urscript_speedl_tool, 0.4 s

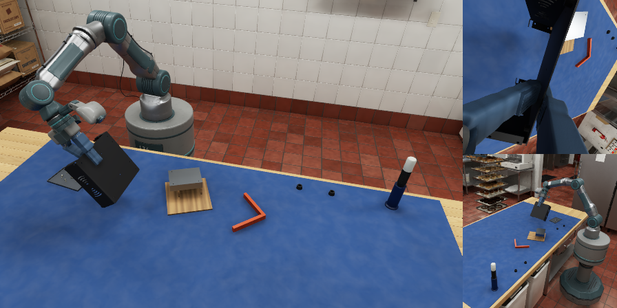R -405 653 836, 55 82 -13, 80 -57 -18, 1. Base. Camera 884, 2 59 81, 100 -3 0

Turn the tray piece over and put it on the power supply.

speedl(in_tool([0.077, 0.104, 0.111, -0.67, 0.23, -0.22]), a=5)
rq_move(254)
set_base([0.000, 0.000, 0.000])
